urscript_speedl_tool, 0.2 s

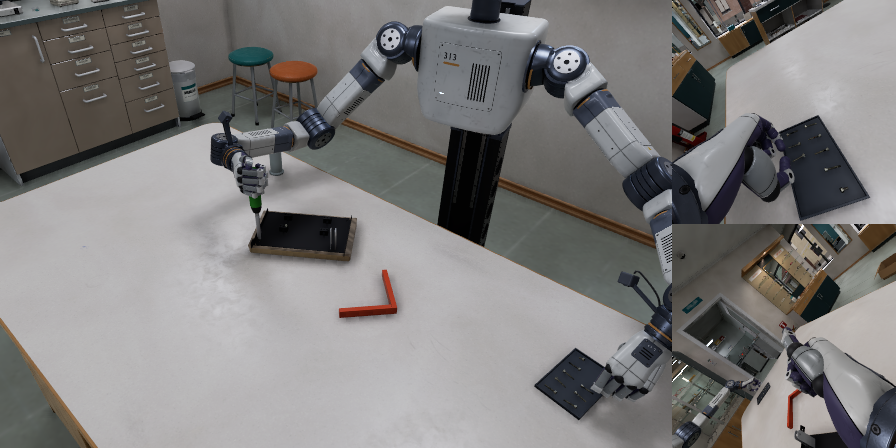R -141 617 1046, 95 0 -31, -31 -3 -95, 0, tips 54 100 78, 22 36 67, 6 34 71, -11 38 76, -29 47 79. L 501 818 609, -16 97 17, 73 0 68, 1, tips 17 -35 107, 19 -59 107, 6 -43 74, -10 -40 66, -21 -39 59. Base. Camera 856, 0 59 81, 100 0 0

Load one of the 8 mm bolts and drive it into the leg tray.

speedl(in_tool([-0.005, 0.007, -0.003, 0.00, 0.00, 0.00]), a=5) # right
rq_move(255) # right
set_thumb([0.000, 0.000, 0.000]) # right
set_index([0.000, 0.000, 0.000]) # right
set_middle([0.000, 0.000, 0.000]) # right
set_ring([0.000, 0.000, 0.000]) # right
set_little([0.000, 0.000, 0.000]) # right
speedl(in_tool([0.000, 0.000, 0.000, 0.00, 0.00, 0.00]), a=5) # left
rq_move(253) # left
set_thumb([0.000, 0.000, 0.000]) # left
set_index([0.000, 0.000, 0.000]) # left
set_middle([0.000, 0.000, 0.000]) # left
set_ring([0.000, 0.000, 0.000]) # left
set_little([0.000, 0.000, 0.000]) # left
set_base([0.000, 0.000, 0.00])
